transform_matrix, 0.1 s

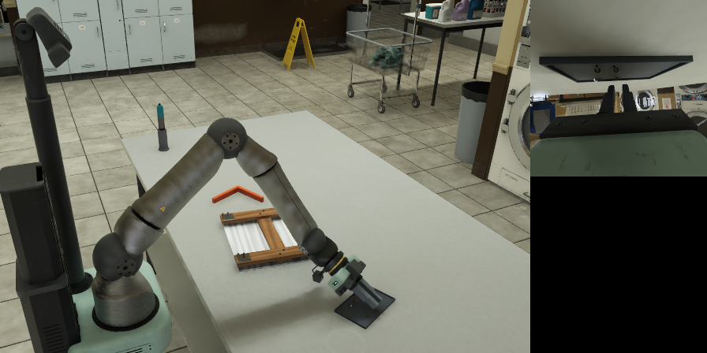R 636 -219 32, 49 -69 -53, 82 58 0, 13. Base. Camera -37 -1059 919, 35 82 -45, 92 -39 0
matrix: -0.309 0.815 0.490 0.636 0.436 0.579 -0.689 -0.219 -0.845 0.000 -0.534 0.032; gripper: 0.013
base: 0.000 0.000 0.000

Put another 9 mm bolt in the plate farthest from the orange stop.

matrix: -0.322 0.795 0.515 0.636 0.422 0.607 -0.673 -0.220 -0.848 0.000 -0.531 0.030
